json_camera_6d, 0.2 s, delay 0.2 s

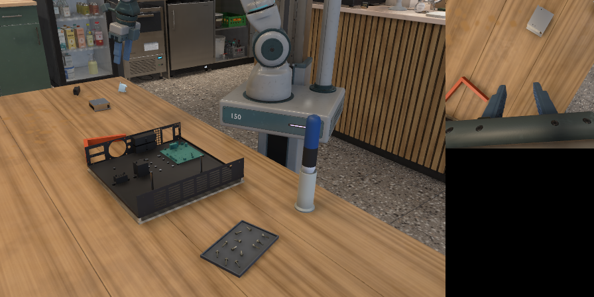R -341 -305 1359, -23 84 49, 38 -39 84, 43. Base. Camera 1304, 0 -90 -43
{"arm": {"position": [-0.341, -0.305, 1.359], "rotation": [-0.898, -0.379, 0.225, 0.376, -0.393, 0.839], "gripper": 0.043}, "base": [0.000, 0.000, 0.000]}

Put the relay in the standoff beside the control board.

{"arm": {"position": [-0.358, -0.349, 1.450], "rotation": [-0.930, -0.348, 0.118, 0.266, -0.419, 0.868], "gripper": 0.040}, "base": [0.000, 0.000, 0.000]}
